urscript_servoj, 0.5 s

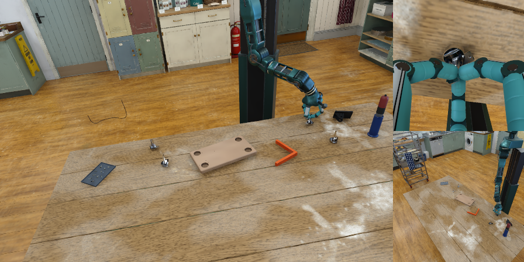R joints -69 4 77 28 -51 134, 173 362 44, 0 0 -100, 23 -97 0, 1, tips 0 -9 137, 8 4 136, -8 4 137. Torso joints 811. Base. Camera 1515 417 870, -72 -41 -56, -43 90 -11
servoj([-1.2098, 0.0734, 1.3512, 0.4879, -0.8825, 2.3421])
rq_move(253)
set_thumb([0.000, -0.009, 0.137])
set_index([0.008, 0.004, 0.136])
set_middle([-0.008, 0.004, 0.137])
set_torso([0.811])
set_base([0.000, 0.000, 0.0000])

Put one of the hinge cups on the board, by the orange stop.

servoj([-1.1905, 0.0522, 1.4535, 0.4703, -0.9629, 2.3674])
rq_move(255)
set_thumb([0.000, -0.004, 0.134])
set_index([0.004, 0.002, 0.133])
set_middle([-0.001, 0.001, 0.132])
